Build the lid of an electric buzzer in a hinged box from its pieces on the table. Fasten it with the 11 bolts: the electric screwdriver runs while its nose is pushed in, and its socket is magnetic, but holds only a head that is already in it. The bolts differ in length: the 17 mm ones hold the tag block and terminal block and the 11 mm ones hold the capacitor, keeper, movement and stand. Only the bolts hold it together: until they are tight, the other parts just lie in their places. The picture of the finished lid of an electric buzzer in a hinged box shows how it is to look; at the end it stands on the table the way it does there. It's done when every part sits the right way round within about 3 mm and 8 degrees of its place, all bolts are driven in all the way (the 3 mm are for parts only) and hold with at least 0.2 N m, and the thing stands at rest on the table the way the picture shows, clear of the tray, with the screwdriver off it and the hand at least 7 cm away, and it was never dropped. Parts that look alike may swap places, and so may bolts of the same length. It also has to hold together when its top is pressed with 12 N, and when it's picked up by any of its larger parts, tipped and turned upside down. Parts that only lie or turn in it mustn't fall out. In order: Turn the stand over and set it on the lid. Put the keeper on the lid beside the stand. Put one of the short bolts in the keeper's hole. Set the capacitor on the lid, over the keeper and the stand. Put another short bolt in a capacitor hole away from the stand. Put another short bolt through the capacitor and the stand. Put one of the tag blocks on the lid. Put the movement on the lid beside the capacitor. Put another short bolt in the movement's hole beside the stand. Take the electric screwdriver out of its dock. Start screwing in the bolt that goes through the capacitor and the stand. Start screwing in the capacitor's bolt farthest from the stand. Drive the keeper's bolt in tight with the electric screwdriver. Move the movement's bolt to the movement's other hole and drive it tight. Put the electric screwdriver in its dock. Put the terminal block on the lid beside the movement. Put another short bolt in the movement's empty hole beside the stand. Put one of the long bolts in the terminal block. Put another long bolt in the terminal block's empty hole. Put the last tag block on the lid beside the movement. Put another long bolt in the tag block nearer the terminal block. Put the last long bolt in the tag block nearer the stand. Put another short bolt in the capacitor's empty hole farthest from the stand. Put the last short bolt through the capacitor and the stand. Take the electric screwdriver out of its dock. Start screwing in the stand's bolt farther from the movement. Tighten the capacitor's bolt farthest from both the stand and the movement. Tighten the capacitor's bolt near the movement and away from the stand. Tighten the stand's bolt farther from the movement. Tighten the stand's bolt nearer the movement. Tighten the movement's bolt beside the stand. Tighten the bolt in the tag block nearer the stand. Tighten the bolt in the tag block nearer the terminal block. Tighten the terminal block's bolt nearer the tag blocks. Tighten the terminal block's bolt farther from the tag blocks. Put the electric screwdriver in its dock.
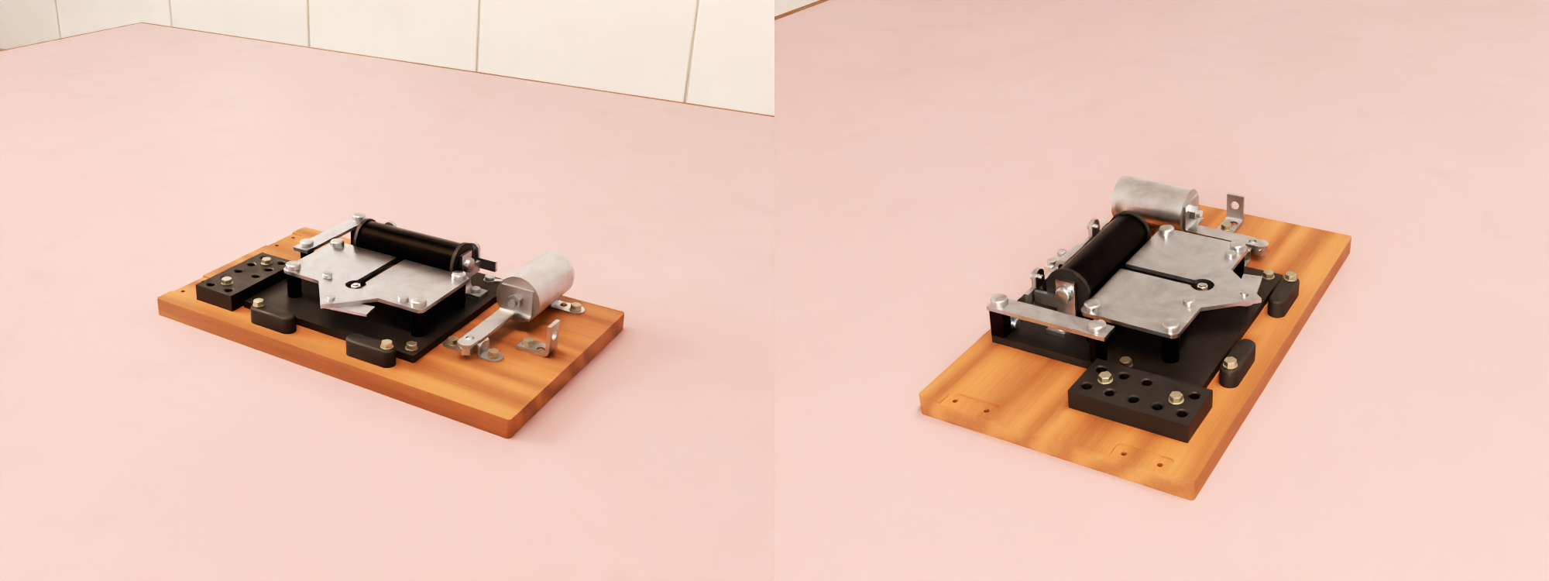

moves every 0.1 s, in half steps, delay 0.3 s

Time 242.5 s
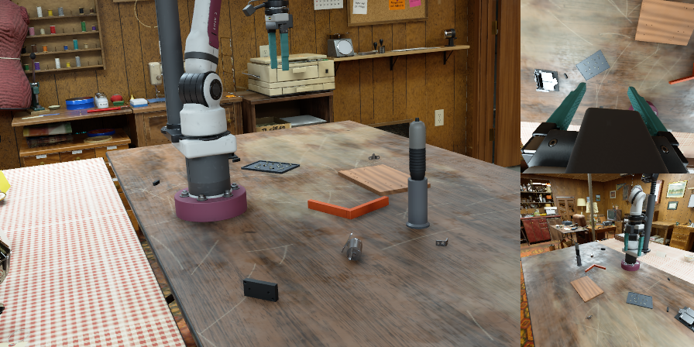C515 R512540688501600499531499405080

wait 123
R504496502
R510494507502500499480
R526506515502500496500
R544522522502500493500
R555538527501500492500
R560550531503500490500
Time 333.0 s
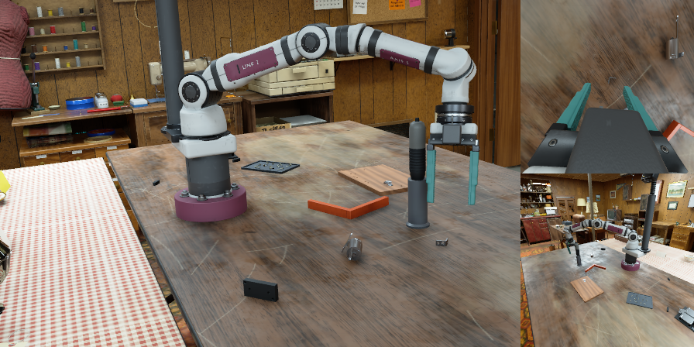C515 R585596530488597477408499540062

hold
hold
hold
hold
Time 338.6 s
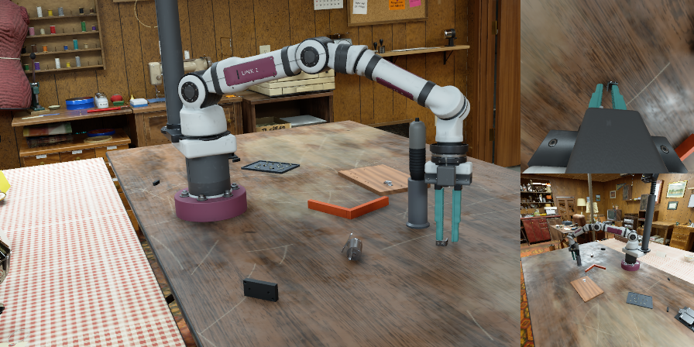C515 R583612529494599488409500541016

R500500500501500502484
hold
R499500498500500500500
hold
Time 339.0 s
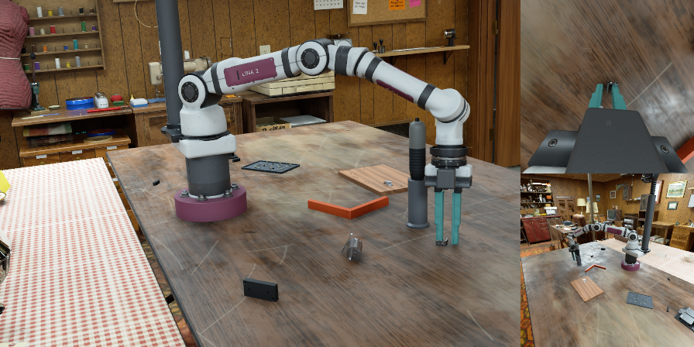C515 R583613529494599488409500541016

R500500500
hold
hold
hold
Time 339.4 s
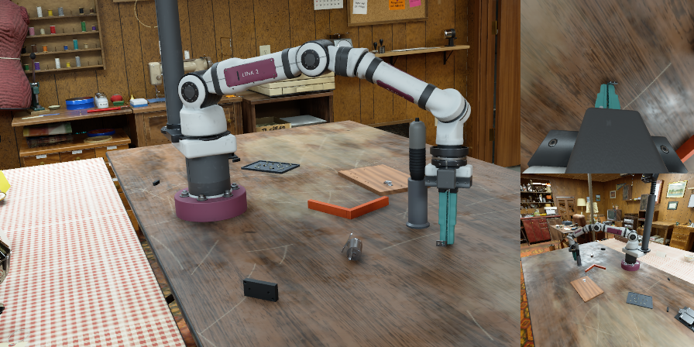C515 R583613529494599488409499541001

hold
hold
hold
hold
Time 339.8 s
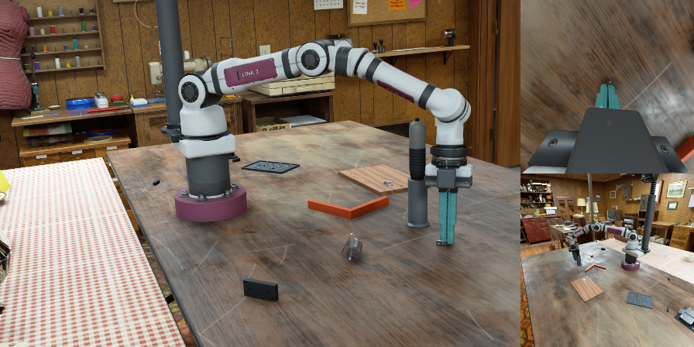C515 R583613529494599488409499541001

hold
hold
hold
hold
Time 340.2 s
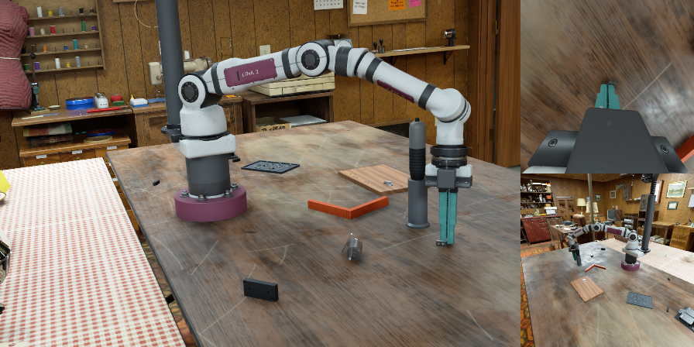C515 R583613529494599488409499541001

hold
hold
hold
hold
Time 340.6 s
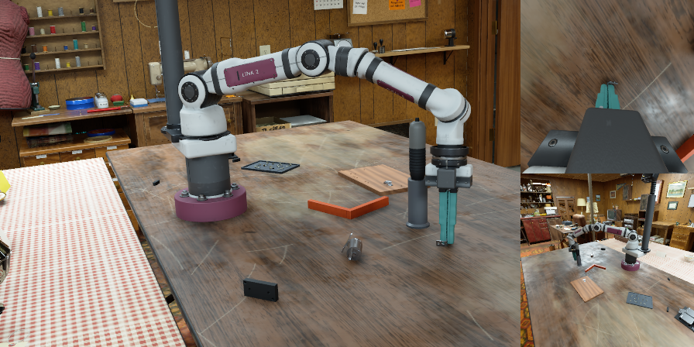C515 R583613529494599488409499541001

hold
hold
hold
hold
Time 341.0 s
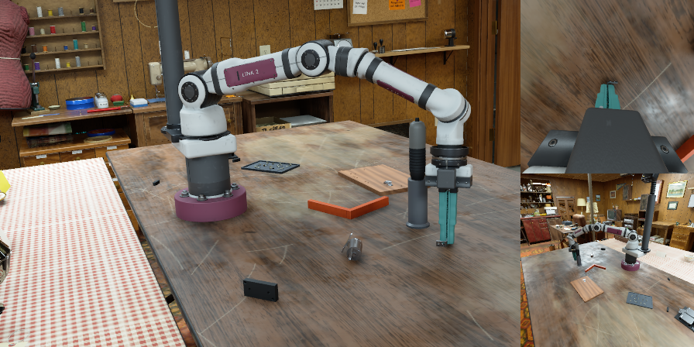C515 R583613529494599488409499541001

hold
hold
hold
hold
hold
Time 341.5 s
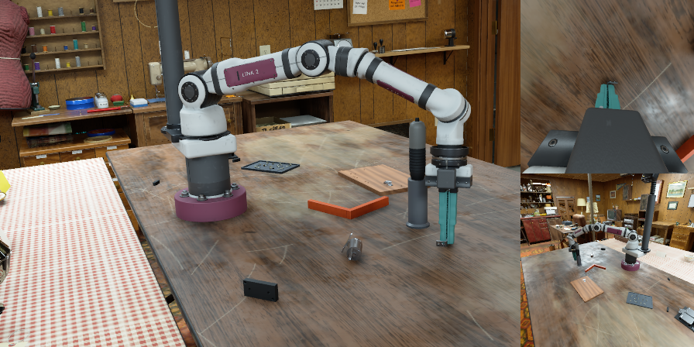C515 R583613529494599488409499541001

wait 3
R500498500
R498492501
R494486499500504500500
R485478493500510500500
R472478489500518500500
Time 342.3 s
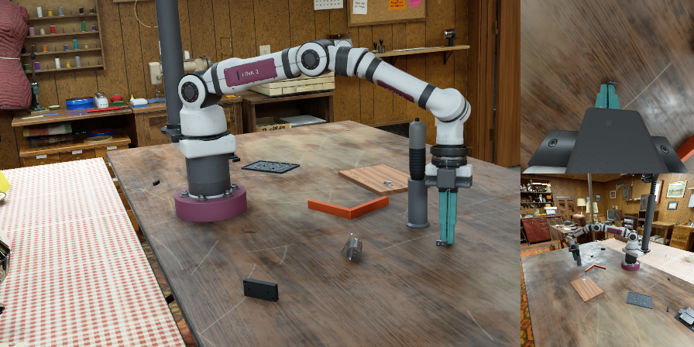C515 R583613529494599488409499541001

R461484487500526500500
R452490486500532500500
R451494484501534502500
R453498483501534502500
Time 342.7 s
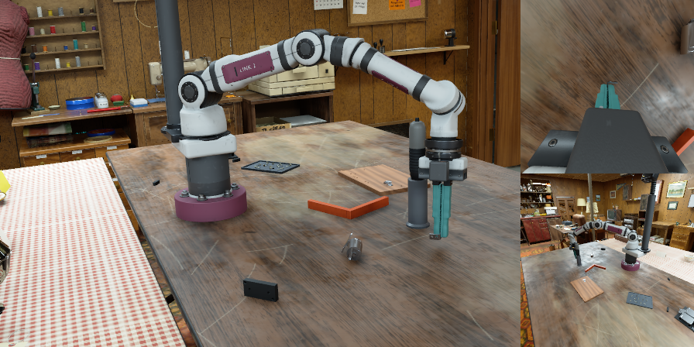C515 R579609528493599489413500550001

R453502483501534502500
R455506486498534501500
R457514489498532501500
R468518491501524502500
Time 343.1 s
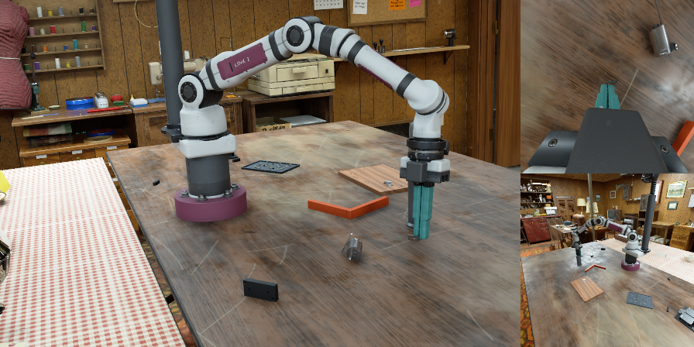C515 R568608524491599491429500570001

R486520495501512502500
R496516498
R499510498
R499506498
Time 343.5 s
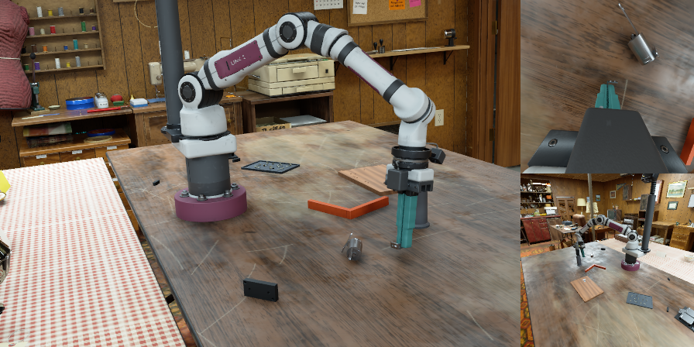C515 R561611521489599494445499583001

hold
R500500500500500500514
R500500500500502500510
hold
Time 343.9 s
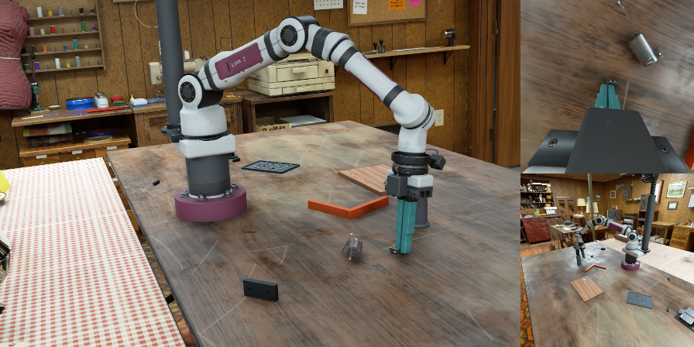C515 R560613521488599493445499583001

R498500501500500500500
hold
hold
hold
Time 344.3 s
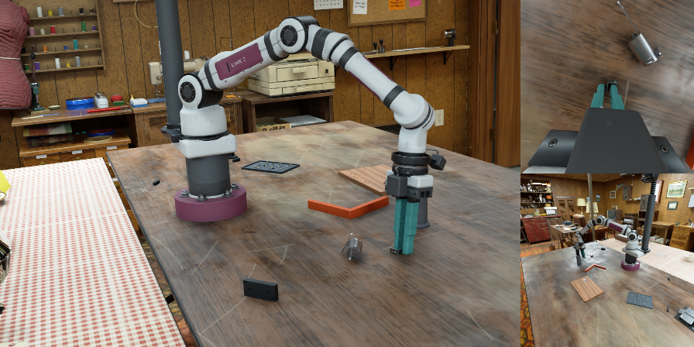C515 R560613521488599493446499584011

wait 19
R502498499
R502494499
R501486502498500501500
R501478502498500504500
R501478502493500510500
R501486502487500519539
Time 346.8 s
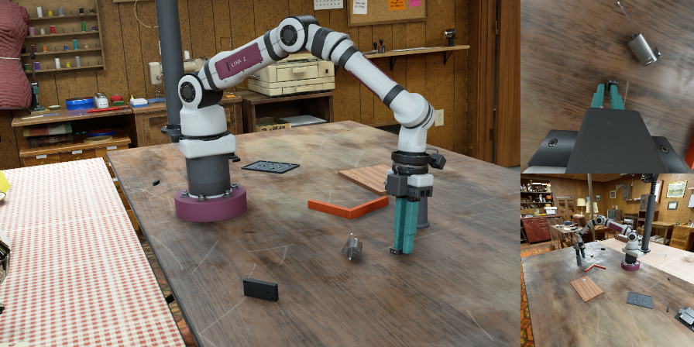C515 R560612521489599493445499584011

R500492500485500523500
R498496501487500519500
R497496500491500514500
R500498500494500509500
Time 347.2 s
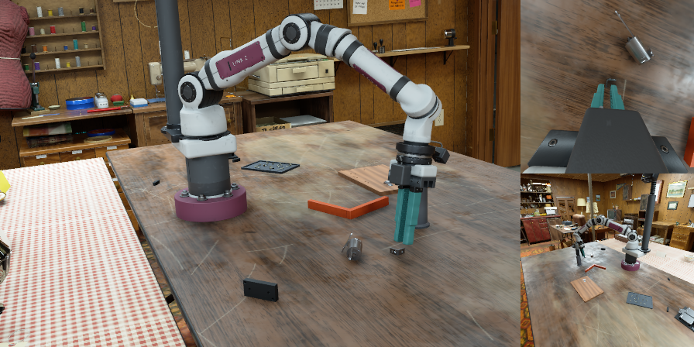C515 R561609521483598489445500584011

R500500500496500505500
hold
hold
hold
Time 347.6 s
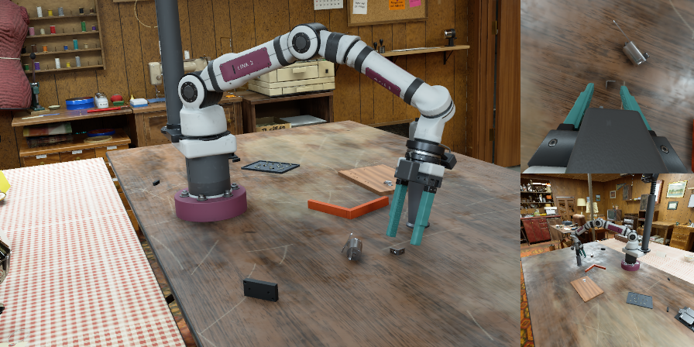C515 R560607521470593481446499584050

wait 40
R500500500500500500466
R502502499498500501500
R500504497496500505500
R499508496492500513500
R498512497487502519500
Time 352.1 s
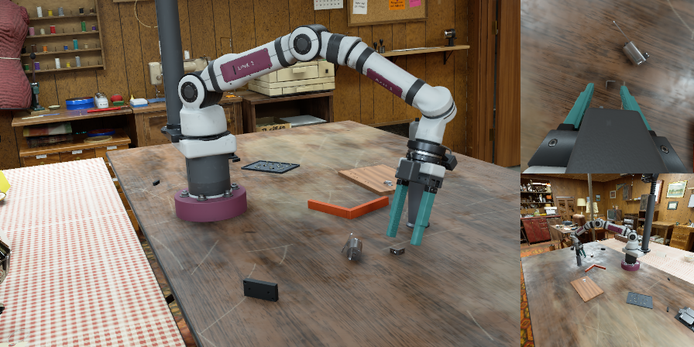C515 R560608521469593480446500584050

R498514497487502517500
R499514498
R499512498
R499508498
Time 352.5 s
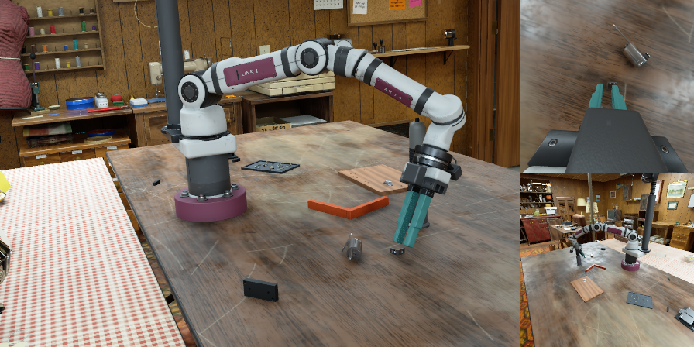C515 R560610521459588475446499584016

R499506498
hold
hold
R500500500500500500484
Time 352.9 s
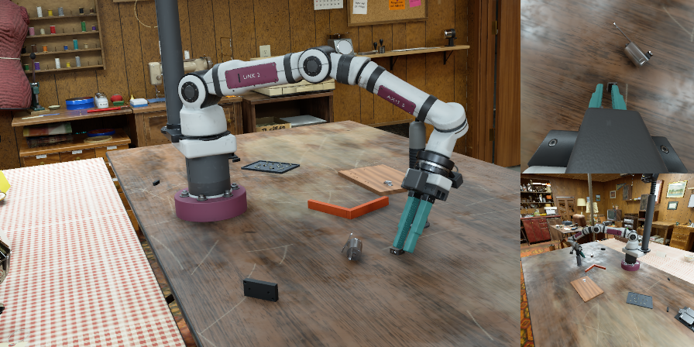C515 R560612520458587473446500584016

hold
hold
hold
hold
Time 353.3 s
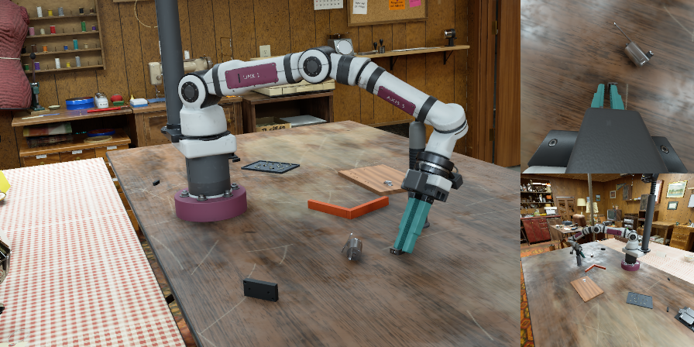C515 R560612520458587473446500584004

hold
hold
hold
hold
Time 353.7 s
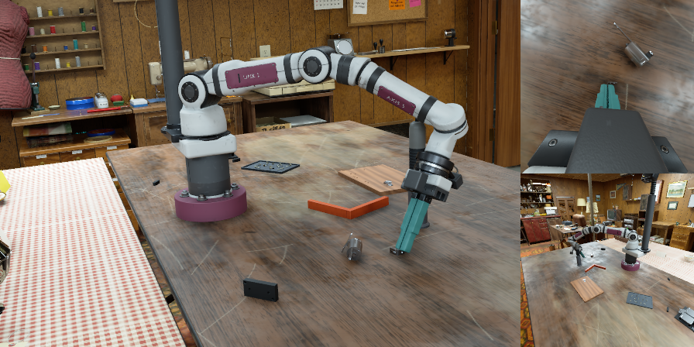C515 R560612520458587473446500584001

hold
hold
hold
hold
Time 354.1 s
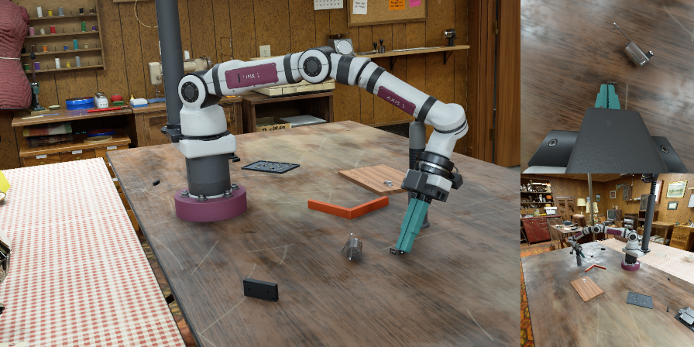C515 R560612520458587473446500584001

hold
hold
hold
hold
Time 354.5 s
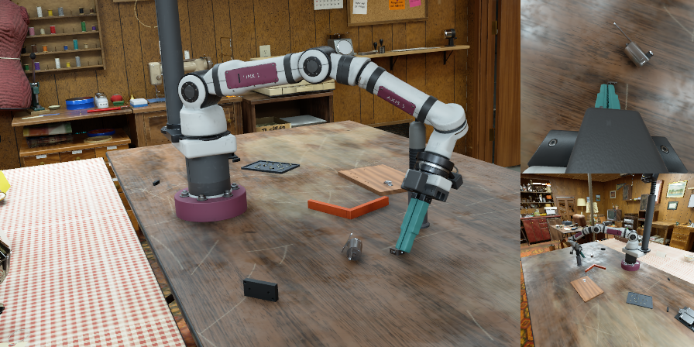C515 R560612520458587473446500584001

hold
hold
hold
hold
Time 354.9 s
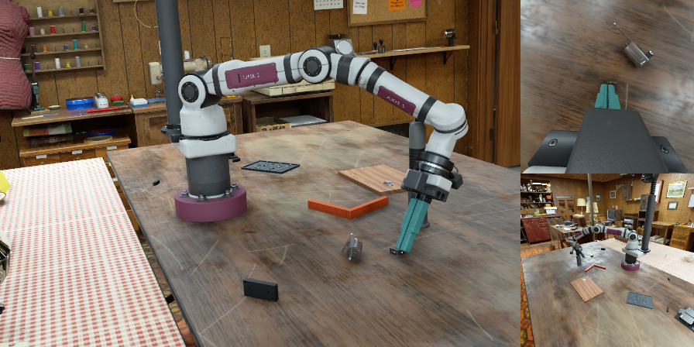C515 R560612520458587473446500584001

hold
hold
hold
hold
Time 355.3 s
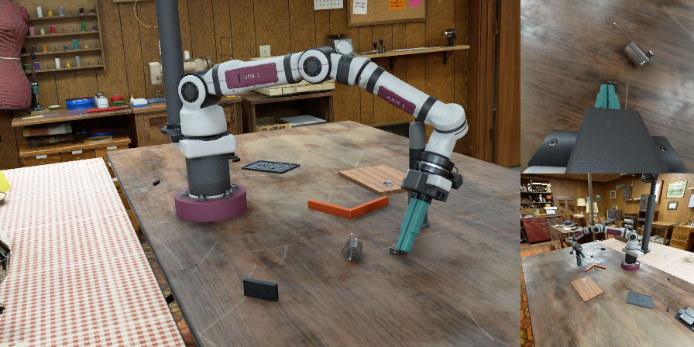C515 R560612520458587473446500584001

hold
hold
hold
hold
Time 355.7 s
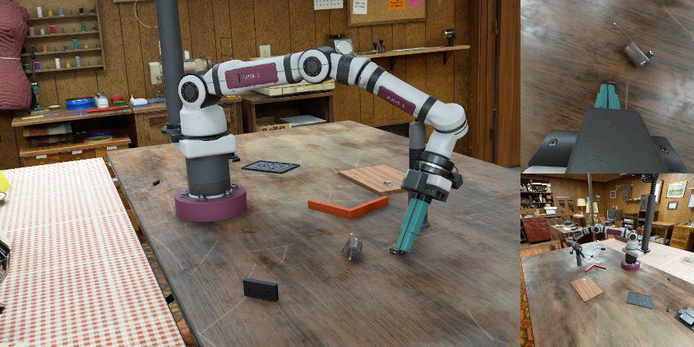C515 R560612520458587473446500584001

hold
hold
hold
hold
hold
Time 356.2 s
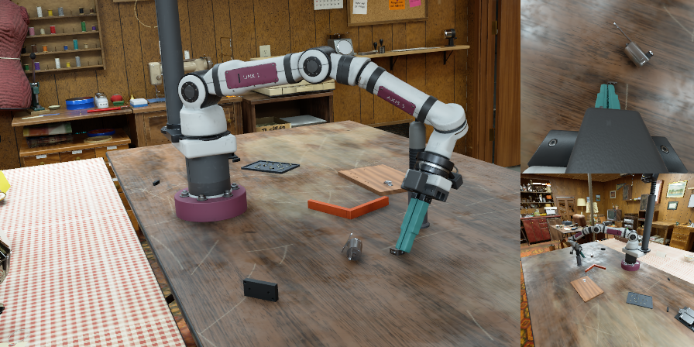C515 R560612520458587473446500584001

hold
hold
hold
hold
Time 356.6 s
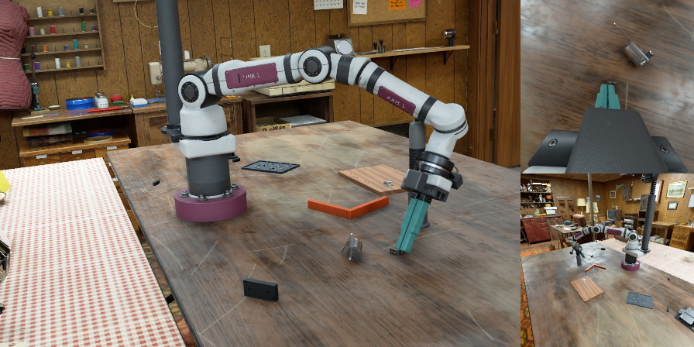C515 R560612520458587473446500584001

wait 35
R499496498
R497488500
R497470500
R497448500
R500426503502500499500
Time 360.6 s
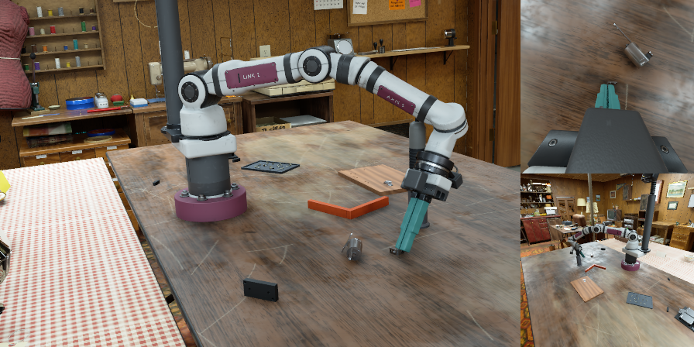C515 R560612520458587473446500584001

R499408508
R502402516502502496500
R505404524505502494500
R508406531506502491500
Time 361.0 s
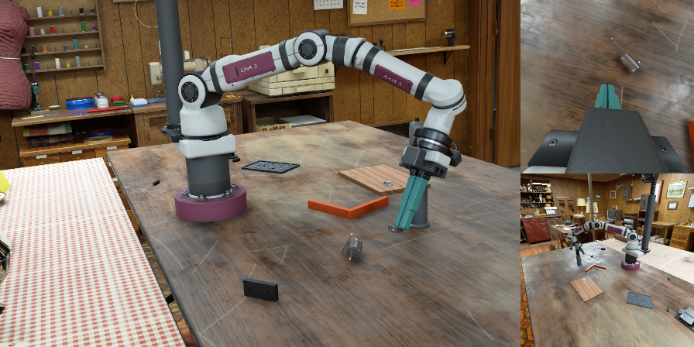C515 R559599521459587474446500584001

R510406537508502487500
R513410548510502483500
R515414561511504482500
R519424570512504479500
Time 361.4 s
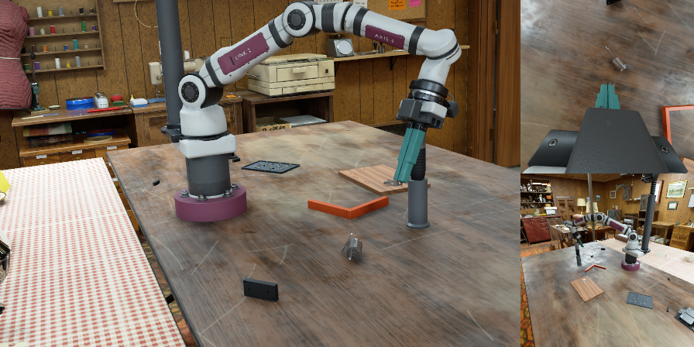C515 R560580525463590476447501585001

R522434578514504475500
R520446582516506471500
R516456583519506469500
R514466584521506467500
